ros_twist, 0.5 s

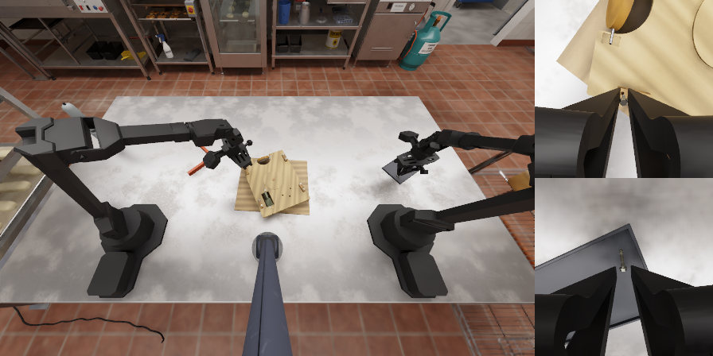R 291 -546 790, 0 0 -100, -20 98 0, 12. L 304 89 837, 9 -17 -98, -85 -53 2, 6. Head 0 60. Camera -93 0 1412, 50 0 -87, 0 -100 0

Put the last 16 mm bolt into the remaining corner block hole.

right_twist: {linear: {x: 0.003, y: -0.001, z: -0.024}, angular: {x: 0.00, y: 0.00, z: -0.01}}
right_gripper: {position: 0.012}
left_twist: {linear: {x: 0.001, y: 0.001, z: -0.011}, angular: {x: 0.00, y: 0.00, z: 0.00}}
left_gripper: {position: 0.000}
head: {pan: 0.00, tilt: 0.00}
